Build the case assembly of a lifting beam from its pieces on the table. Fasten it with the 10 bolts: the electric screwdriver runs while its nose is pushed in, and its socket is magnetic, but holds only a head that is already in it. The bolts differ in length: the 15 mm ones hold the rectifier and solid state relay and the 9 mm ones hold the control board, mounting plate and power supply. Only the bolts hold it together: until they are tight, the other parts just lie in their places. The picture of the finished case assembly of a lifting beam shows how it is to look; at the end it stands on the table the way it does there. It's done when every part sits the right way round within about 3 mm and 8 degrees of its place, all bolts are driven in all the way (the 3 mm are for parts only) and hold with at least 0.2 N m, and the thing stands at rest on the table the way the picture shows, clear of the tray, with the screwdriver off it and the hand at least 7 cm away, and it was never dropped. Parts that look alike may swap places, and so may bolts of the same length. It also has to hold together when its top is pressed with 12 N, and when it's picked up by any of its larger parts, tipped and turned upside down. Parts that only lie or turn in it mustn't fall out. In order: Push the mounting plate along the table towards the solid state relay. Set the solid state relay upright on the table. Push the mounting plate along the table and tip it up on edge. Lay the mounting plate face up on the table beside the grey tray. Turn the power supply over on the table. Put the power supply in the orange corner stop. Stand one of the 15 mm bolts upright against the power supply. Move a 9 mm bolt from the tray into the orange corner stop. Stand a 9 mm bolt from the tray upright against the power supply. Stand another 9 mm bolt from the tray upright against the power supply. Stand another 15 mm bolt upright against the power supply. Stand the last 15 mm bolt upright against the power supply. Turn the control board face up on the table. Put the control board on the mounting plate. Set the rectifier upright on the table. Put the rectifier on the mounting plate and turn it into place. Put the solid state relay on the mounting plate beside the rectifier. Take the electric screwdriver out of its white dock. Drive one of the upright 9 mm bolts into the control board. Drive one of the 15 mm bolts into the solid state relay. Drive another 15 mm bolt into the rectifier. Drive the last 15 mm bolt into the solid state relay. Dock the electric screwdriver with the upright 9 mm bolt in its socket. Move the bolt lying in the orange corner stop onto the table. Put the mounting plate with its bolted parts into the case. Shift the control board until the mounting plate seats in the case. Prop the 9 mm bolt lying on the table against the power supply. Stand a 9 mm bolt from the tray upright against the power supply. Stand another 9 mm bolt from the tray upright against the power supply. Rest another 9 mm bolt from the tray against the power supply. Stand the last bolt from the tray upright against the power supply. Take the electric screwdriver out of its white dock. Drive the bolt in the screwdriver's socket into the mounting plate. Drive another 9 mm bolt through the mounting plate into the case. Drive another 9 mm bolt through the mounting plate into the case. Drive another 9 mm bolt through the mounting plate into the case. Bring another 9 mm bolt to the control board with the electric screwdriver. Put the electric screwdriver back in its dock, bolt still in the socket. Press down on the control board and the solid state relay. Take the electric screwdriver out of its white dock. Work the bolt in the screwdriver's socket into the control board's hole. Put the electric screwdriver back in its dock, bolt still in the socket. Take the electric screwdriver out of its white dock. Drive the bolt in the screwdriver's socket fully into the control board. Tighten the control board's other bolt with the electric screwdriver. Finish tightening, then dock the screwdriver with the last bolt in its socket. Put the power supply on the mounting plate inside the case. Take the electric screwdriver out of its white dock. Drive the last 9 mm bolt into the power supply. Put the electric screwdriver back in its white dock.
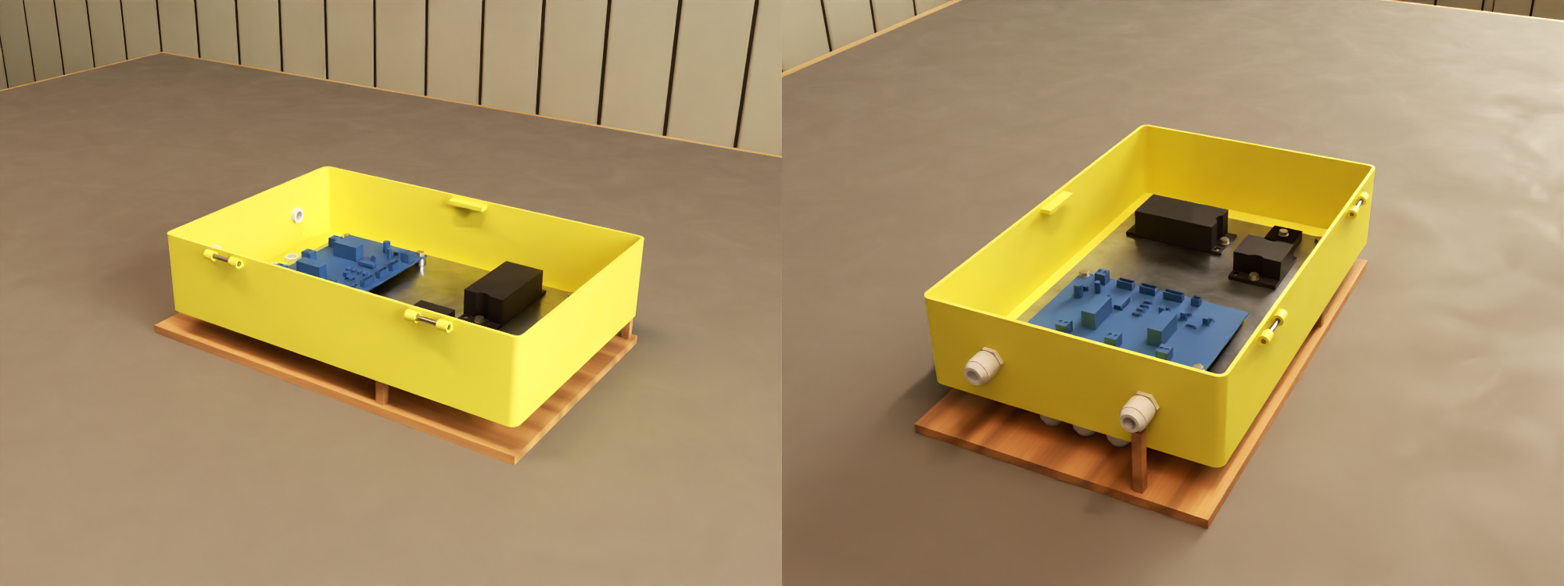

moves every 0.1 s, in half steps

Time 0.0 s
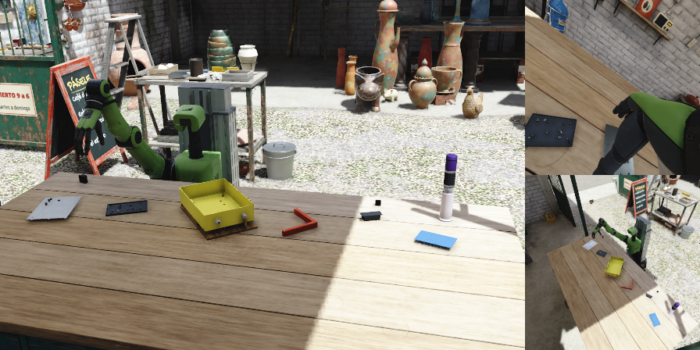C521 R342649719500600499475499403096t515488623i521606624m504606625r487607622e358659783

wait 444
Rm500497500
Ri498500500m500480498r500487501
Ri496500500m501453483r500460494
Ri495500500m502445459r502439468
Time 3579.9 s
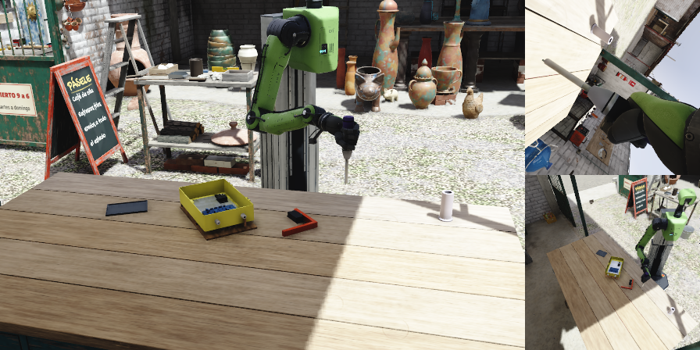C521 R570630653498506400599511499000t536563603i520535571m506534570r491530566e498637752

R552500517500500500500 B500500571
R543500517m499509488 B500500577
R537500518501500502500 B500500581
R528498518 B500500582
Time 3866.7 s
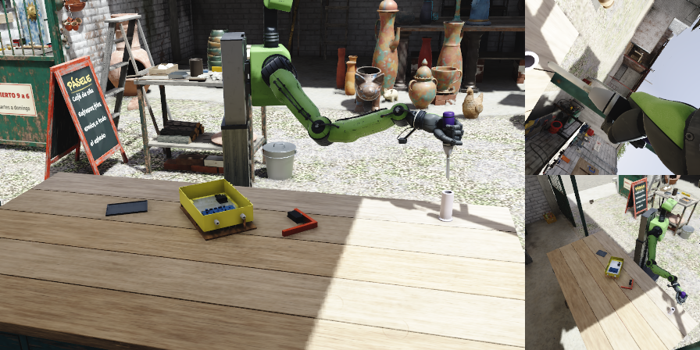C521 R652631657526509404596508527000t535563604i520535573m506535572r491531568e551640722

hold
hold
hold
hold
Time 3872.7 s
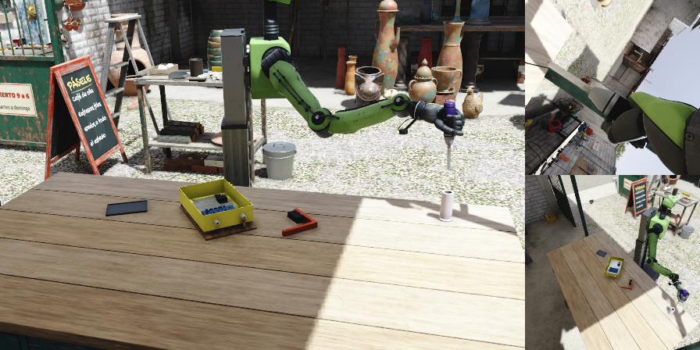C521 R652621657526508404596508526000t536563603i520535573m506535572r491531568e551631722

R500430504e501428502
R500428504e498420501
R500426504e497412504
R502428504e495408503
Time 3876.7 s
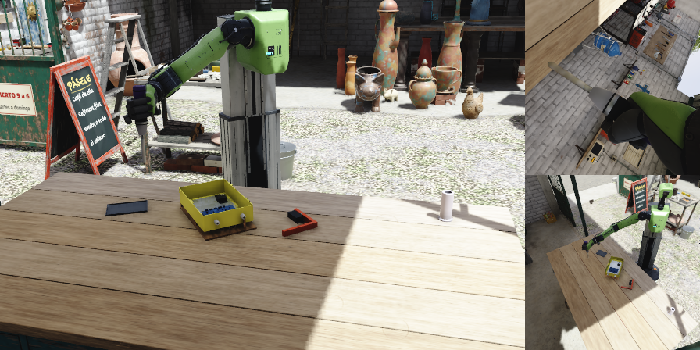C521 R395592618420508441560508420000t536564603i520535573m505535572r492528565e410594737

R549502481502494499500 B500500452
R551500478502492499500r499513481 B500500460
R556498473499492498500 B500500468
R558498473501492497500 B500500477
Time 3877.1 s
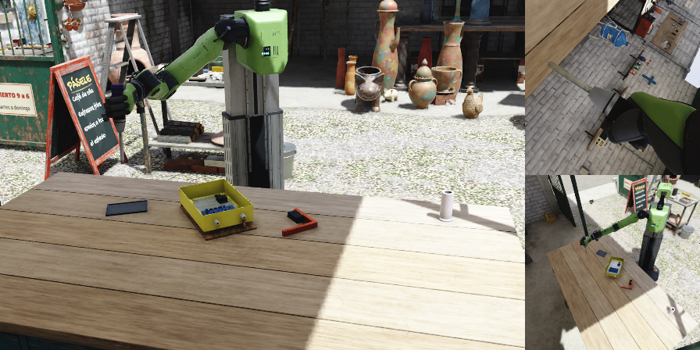C521 R379592626415508447553508416000t536564603i520535573m505535572r492528565e406599743

R560500472502492499500r499513482 B500500485
R561500471502492499500
R560500472501492497500
R551500476501492497500t498510494
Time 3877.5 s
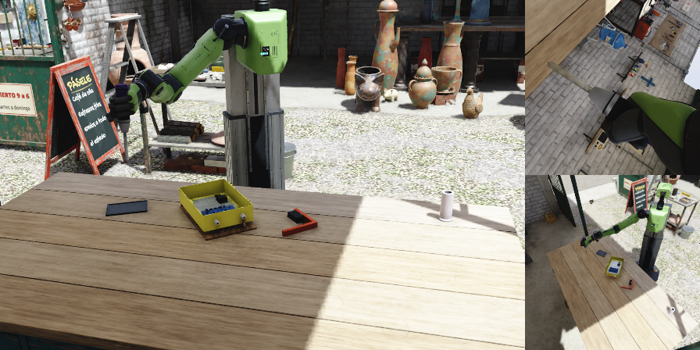C521 R385592623417509445555509417000t536564603i520535573m505535572r492528565e412602740

R535500486r499514483
R519498493
hold
R505500502500498500500r499514483
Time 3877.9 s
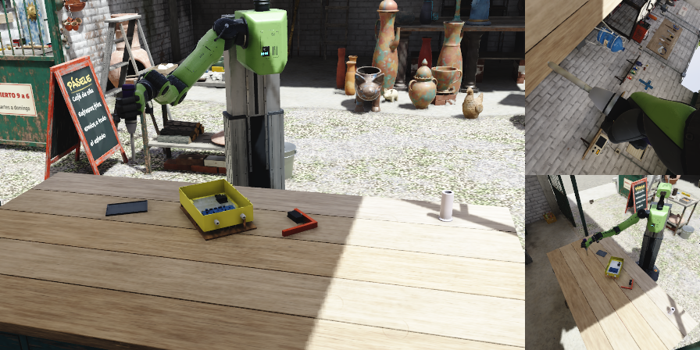C521 R389592621418509443557509418000t536564603i520535573m505535572r492528565e415602738

Rr499514484
hold
R503500501501500497500r498514484
R501496502
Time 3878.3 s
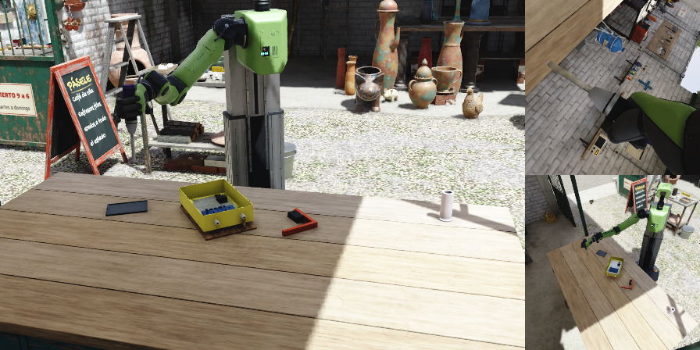C521 R390592621418508443558508419000t536564603i520535573m505535572r491529566e415602738

Rr498514485
R504494503
R505492502
hold
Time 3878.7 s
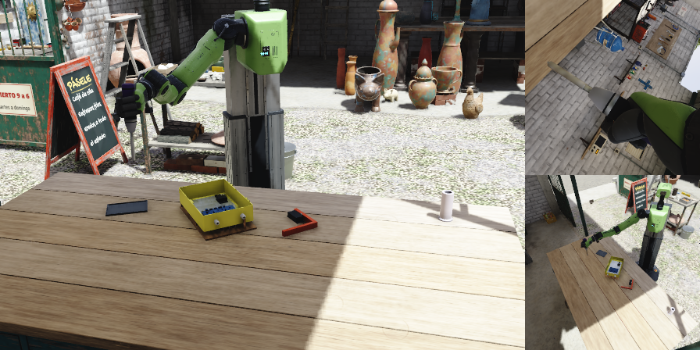C521 R389591621418508443557508418000t536564603i520535573m505535572r491529566e415602738

R504494500
R504498500502498499500
Rr499514485
hold
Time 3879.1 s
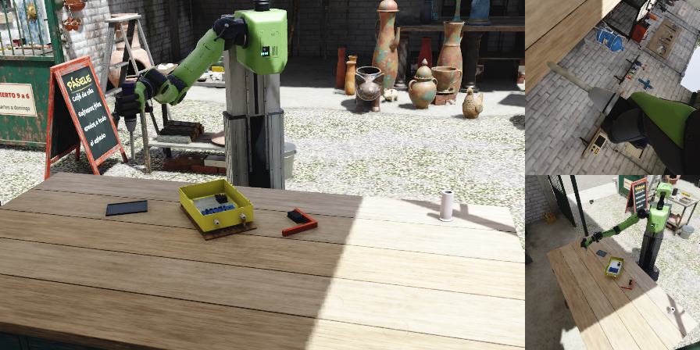C521 R389591621418508443557508418000t536564603i520535573m505535572r491529566e415602738

hold
hold
hold
Rr499514486
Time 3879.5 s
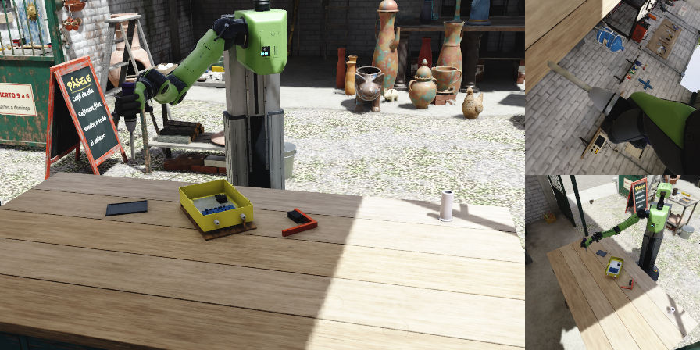C521 R389591621418508443557508418000t536564603i520535573m505535572r491529567e415602738

R508500503
R528502502503496501500
R551504500504492503500
R578510501506488504500
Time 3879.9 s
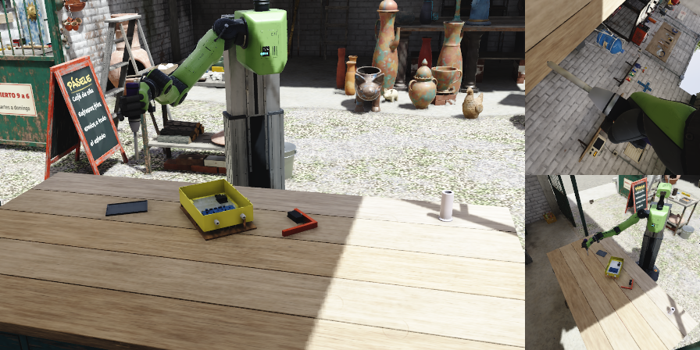C521 R394591621419507441559510420000t536564603i520535573m505535572r491530567e416603738

R593516505508486503500
R603520511508484503500
R605522517507484501500
R605528526507484501500
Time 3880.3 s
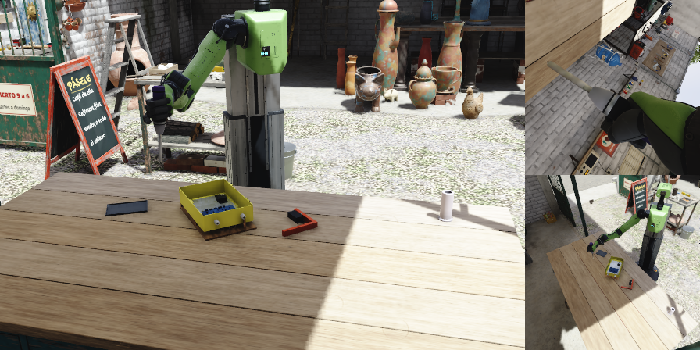C521 R413595623425508434567515427000t536564603i520535573m505535572r491530567e422610739

R604532533506482499500r498513485
R602536538506482499500
R600538543505482497500
R596542548504482498500
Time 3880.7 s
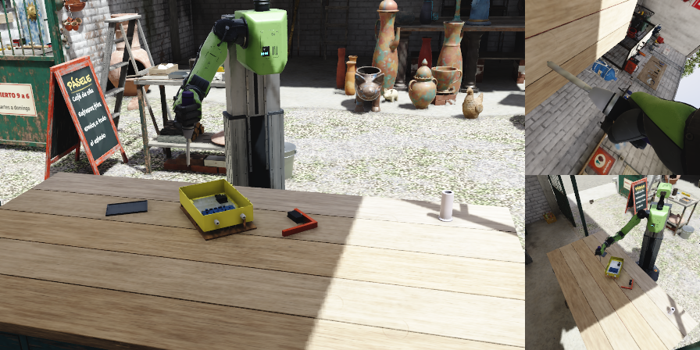C521 R434602630434510426575518436000t536564603i519535573m505535572r491530567e427619744

R592546549503480496500
R587550554503480496500
R584556556503480496500
R577564556502482495500
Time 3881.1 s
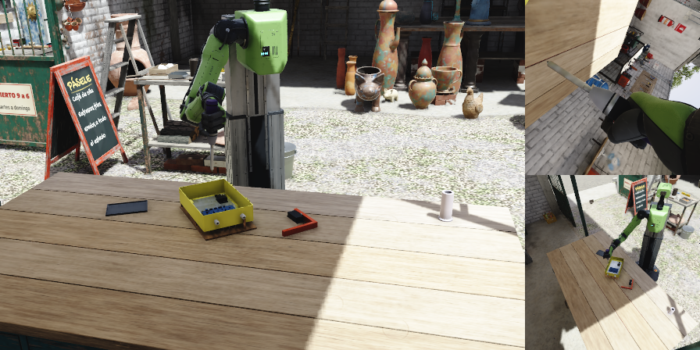C521 R451612640445511417583518447000t536564603i519535573m505535572r491530567e432628753

R570570555504482494500
R562580552502482495500m501509479
R555588547502484495500
R541594536503486496500
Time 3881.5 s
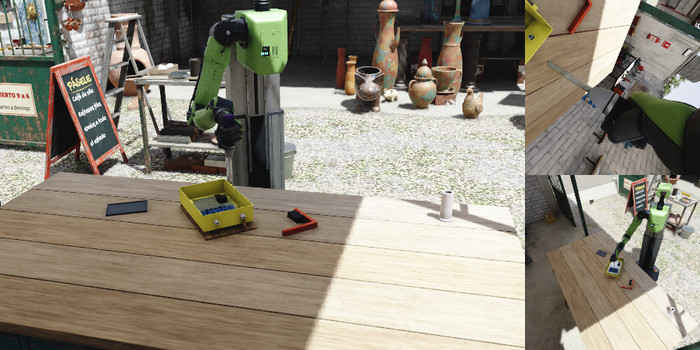C521 R464628650456514411589515458000t536564603i519535573m506535572r491529567e436636766

R527590525501490497500r499514486
R516582515501492497500
R509568509
R506550508
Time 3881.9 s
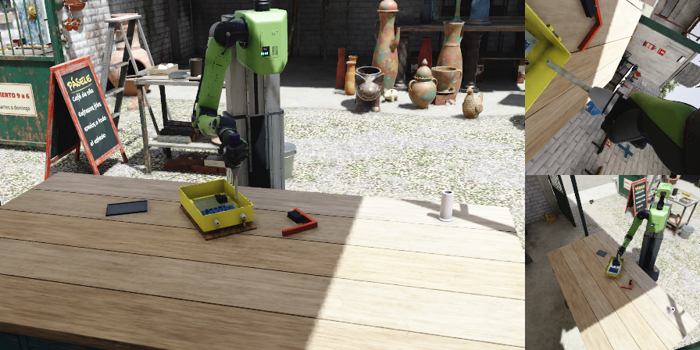C521 R467644653460514409592514462000t536564603i519535573m506535572r491530567e439639773

R506536508502498499500
R505526506
R504518503i502509478
R502510504503500501500
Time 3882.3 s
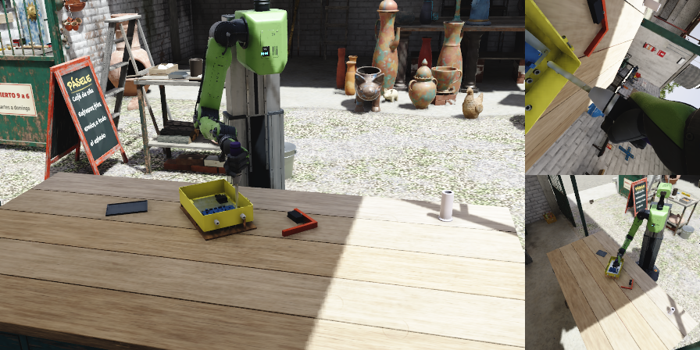C521 R468651653461514409592514463000t536564603i520535573m506535572r491530567e440640774

hold
R503500505
hold
hold
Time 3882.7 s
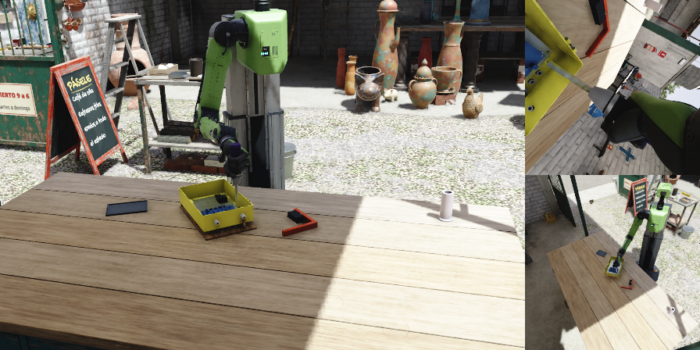C521 R468651653461514409592515463000t536564603i520535573m506535572r491530567e441640774

hold
Rm500509480
hold
hold
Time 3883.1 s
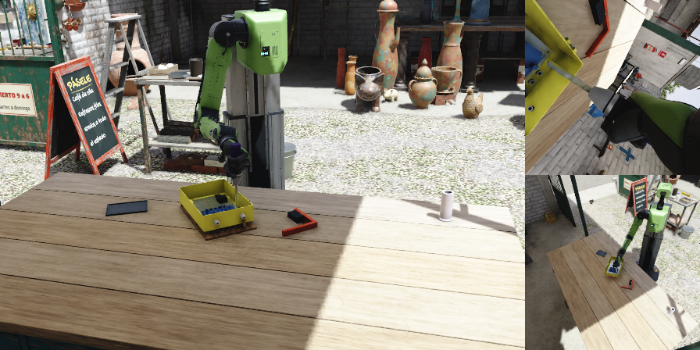C521 R468651653461514409592515463000t536564603i520535573m506535572r491530567e441640774

hold
hold
hold
hold
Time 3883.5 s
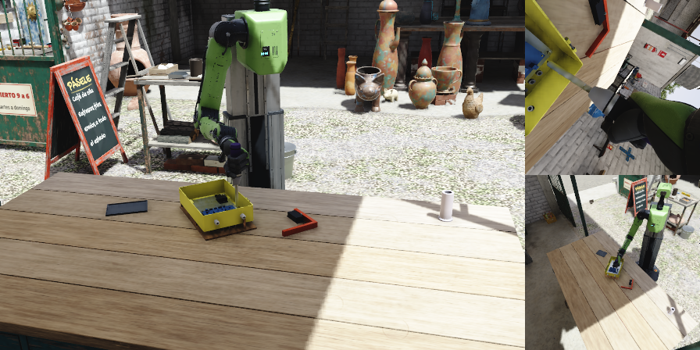C521 R468651653461514409592515463000t536564603i520535573m505535572r491530567e441640774

hold
hold
hold
hold
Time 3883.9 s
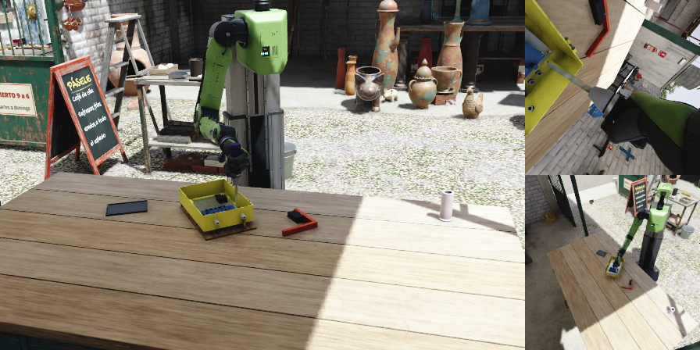C521 R468651653461514409592515463000t536564603i520535573m505535572r491530567e441640774

hold
hold
hold
hold
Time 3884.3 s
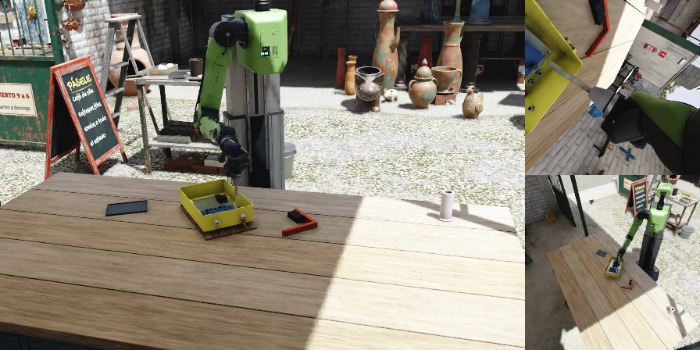C521 R468651653461514409592515463000t536564603i520535573m505535572r491530567e441640774

Rt497511493
hold
hold
hold
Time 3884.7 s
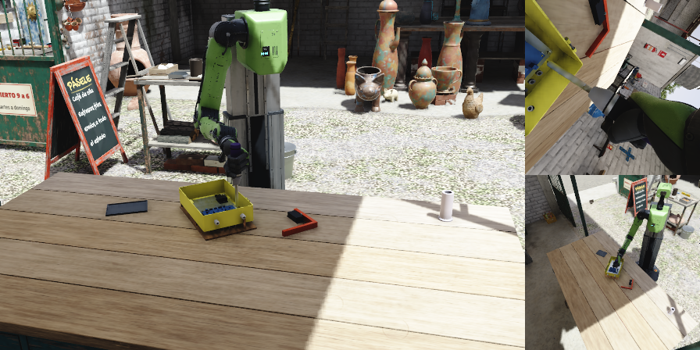C521 R468651653461514409592515463000t536564603i520535573m505535572r491530567e441640774

hold
hold
Rt498511493
hold
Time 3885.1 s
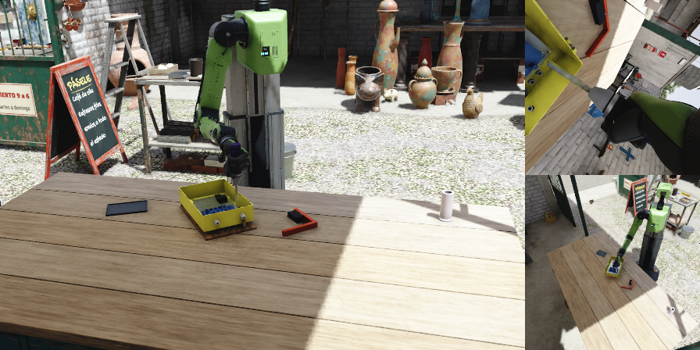C521 R468651653461514409592515463000t536564603i520535573m505535572r491530567e441640774

hold
Ri501509478
hold
hold
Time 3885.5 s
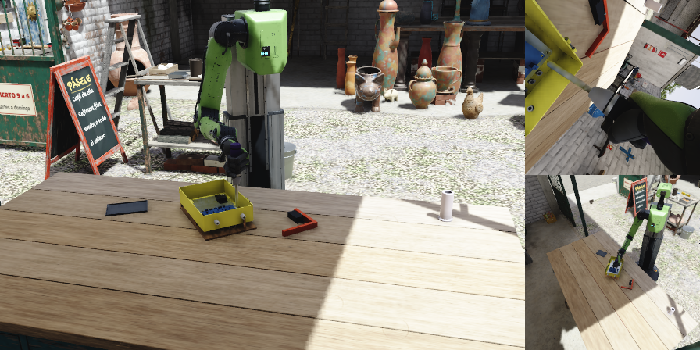C521 R468651653461514409592515463000t536564603i519535573m505535572r491530567e441640774

hold
hold
hold
Rm500509479
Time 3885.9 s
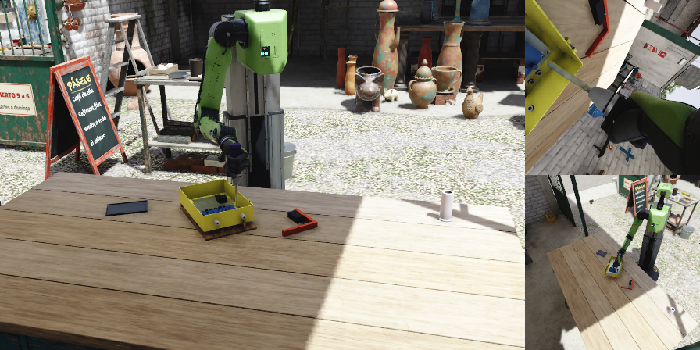C521 R468651653461514409592515463000t536564603i519535573m505535572r491530567e441640774

hold
hold
hold
hold
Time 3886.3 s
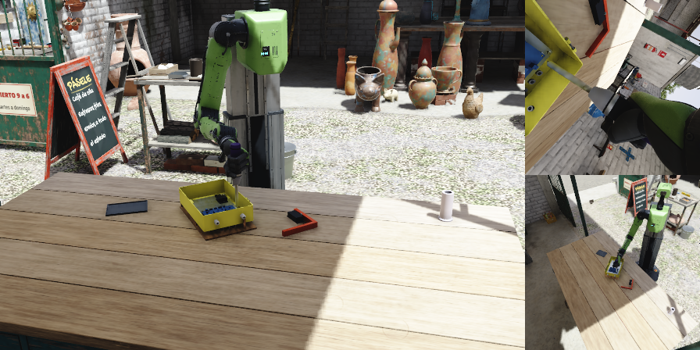C521 R468651653461514409592515463000t536564603i519535573m505535572r491530567e441640774

hold
hold
Ri502509478
hold
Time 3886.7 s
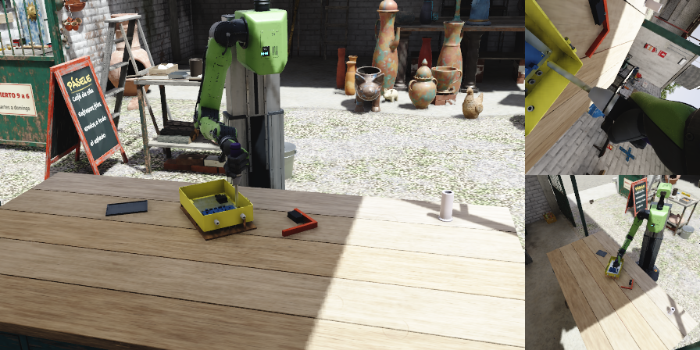C521 R468651653461514409592515463000t536564603i520535573m505535572r491530567e441640774

hold
hold
hold
Rm501509480
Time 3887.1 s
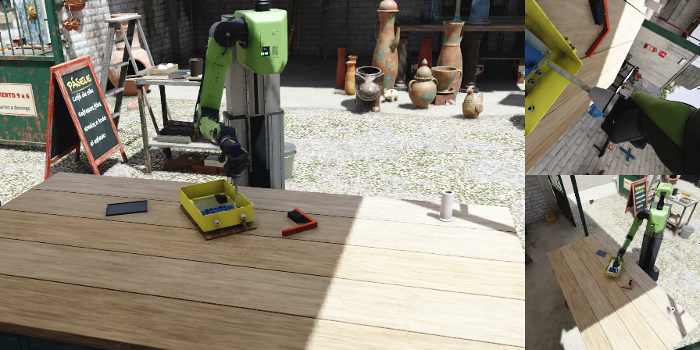C521 R468651653461514409592515463000t536564603i520535573m505535572r491530567e441640774

hold
hold
hold
Rt499511493
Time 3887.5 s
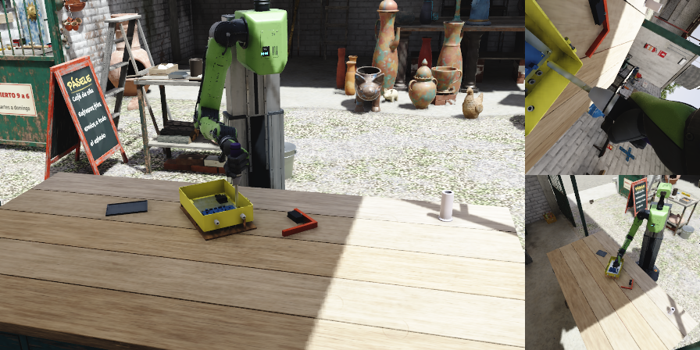C521 R468651653461514409592515463000t536564603i520535573m506535572r491530567e441640774

hold
hold
hold
hold
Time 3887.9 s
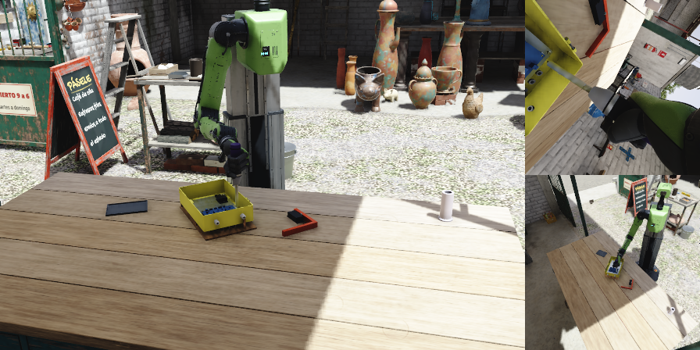C521 R468651653461514409592515463000t537564603i520535573m506535572r491530567e441640774

hold
hold
Rt497511493
hold
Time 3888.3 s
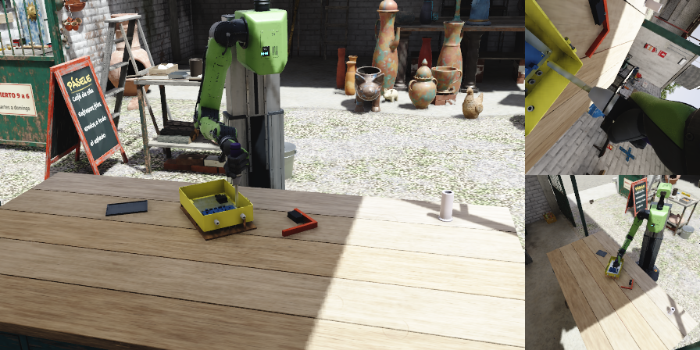C521 R468651653461514409592515463000t536564603i520535573m506535572r491530567e441640774

hold
hold
Rm500509479
Rt498511492
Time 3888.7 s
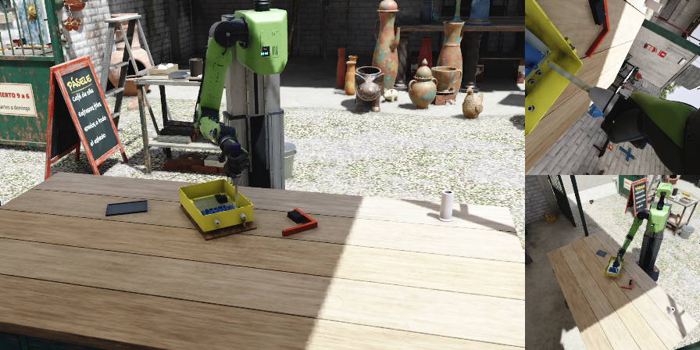C521 R468651653461514409592515463000t536564603i520535573m506535572r491530567e441640774

hold
hold
hold
hold
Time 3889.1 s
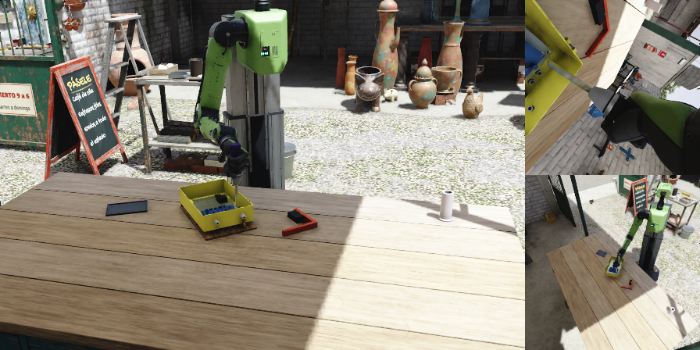C521 R468651653461514409592515463000t536564602i520535573m505535572r491530567e441640774

hold
Rt498510494
hold
hold
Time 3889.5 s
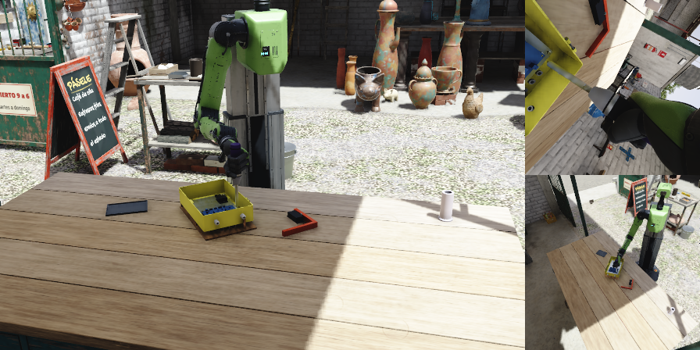C521 R468651653461514409592515463000t536564603i520535573m505535572r491530567e441640774

hold
Rr498513485
hold
hold
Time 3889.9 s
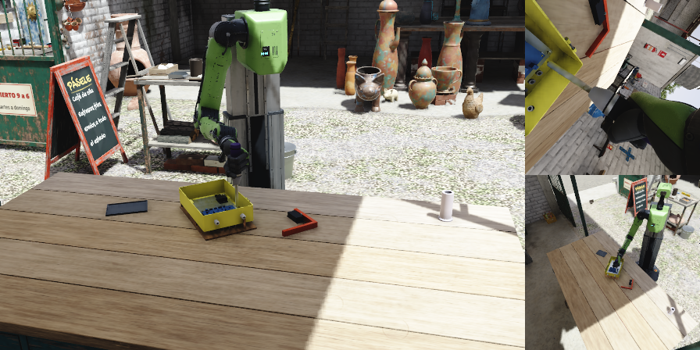C521 R468651653461514409592515463000t536564603i520535573m505535572r491529567e441640774

hold
hold
hold
hold
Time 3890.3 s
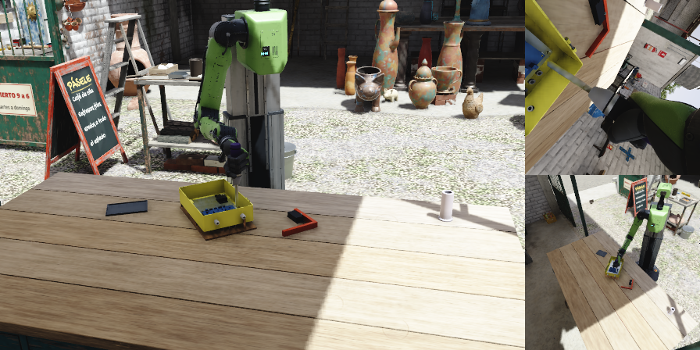C521 R468651653461514409592515463000t536564603i520535573m505535572r491529567e441640774

hold
Rr499514486
hold
Rt497510494m500509480
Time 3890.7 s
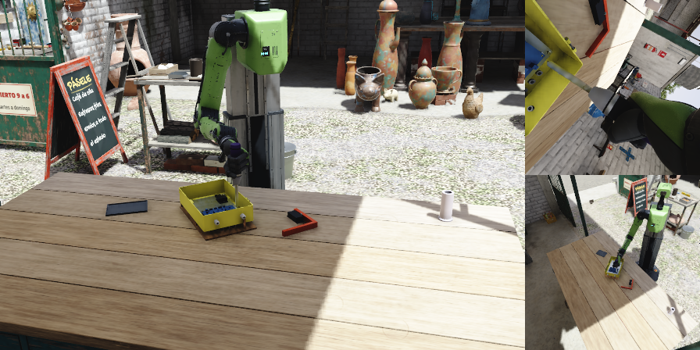C521 R468651653461514409592515463000t536564603i520535573m505535572r491530567e441640774

hold
hold
hold
hold
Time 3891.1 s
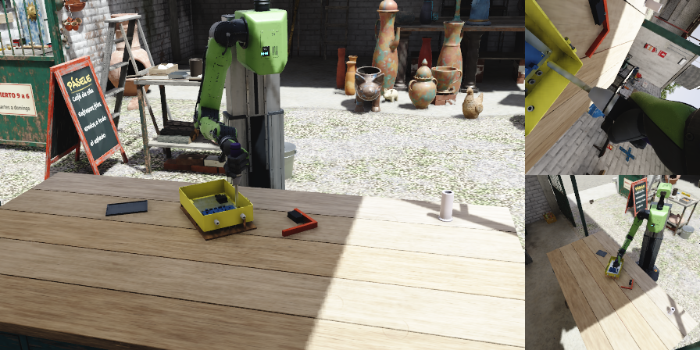C521 R468651653461514409592515463000t536564603i520535573m505535572r491530567e441640774

Ri501509478
hold
hold
hold
Rt498510494
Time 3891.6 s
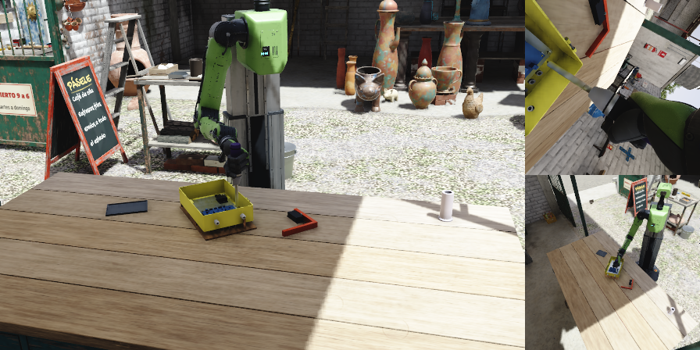C521 R468651653461514409592515463000t535564603i519535573m505535572r491530567e441640774

hold
hold
hold
Rm501509480
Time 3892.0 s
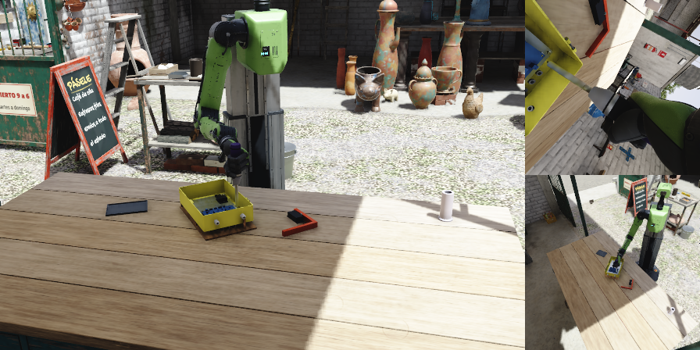C521 R468651653461514409592515463000t535564603i519535573m505535572r491530567e441640774

hold
Ri502509478
Rt499510493
hold
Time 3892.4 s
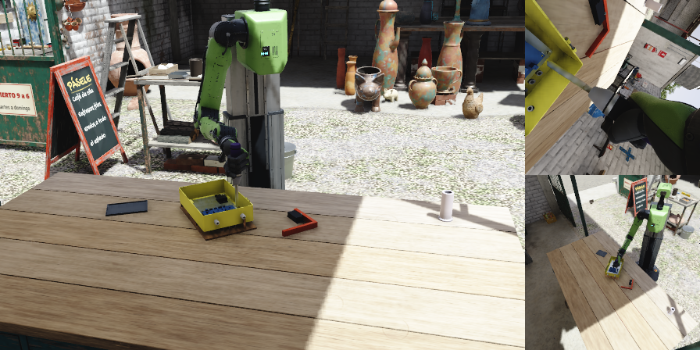C521 R468651653461514409592515463000t536564603i520535573m506535572r491530567e441640774

hold
hold
hold
hold
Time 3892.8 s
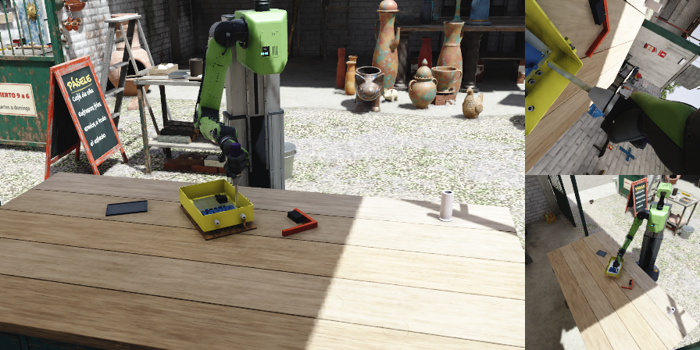C521 R468651653461514409592515463000t536564603i520535573m506535572r491530567e441640774

hold
hold
hold
Rt497510494
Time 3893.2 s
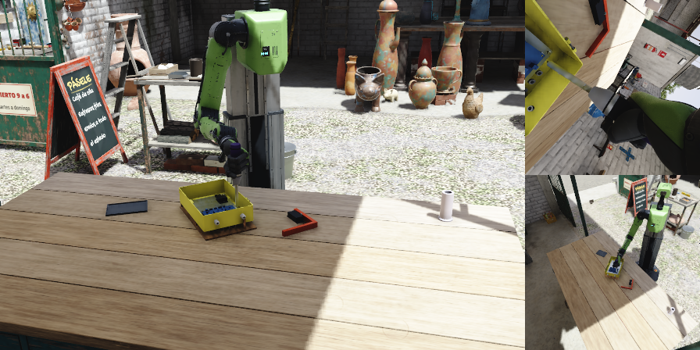C521 R468651653461514409592515463000t536564603i520535573m506535572r491530567e441640774

hold
hold
hold
R504500505
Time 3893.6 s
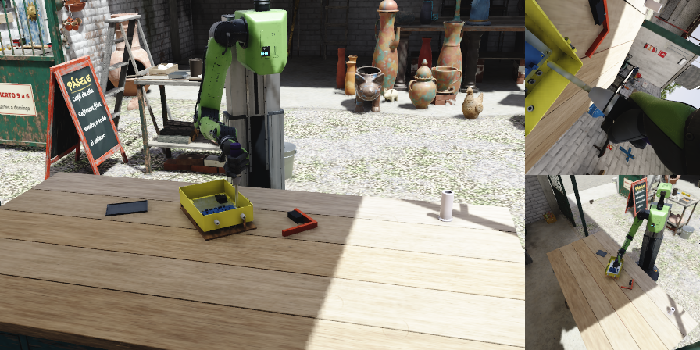C521 R468651653461514409592515463000t536564603i520535573m506535572r491530567e441640774

R505502511499498498500
R506504513497498499500m500509480
R504504509499498498500
R504504503
